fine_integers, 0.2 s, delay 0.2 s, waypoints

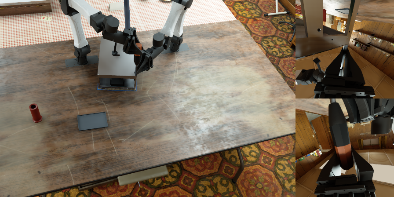R 356 -37 1064, 35 91 -24, -93 36 2, 36. L 345 -43 902, 54 -83 -10, 84 55 0, 10. Camera 1401 -410 2071, -58 25 -78, 29 95 9
35586,-3692,106438,-10627,15786,8570,3553,34468,-4300,90196,8196,15241,-7445,1043

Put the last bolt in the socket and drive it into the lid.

35657,-3180,106400,-11030,15888,8595,2587,34506,-4271,90199,7926,15365,-7421,444
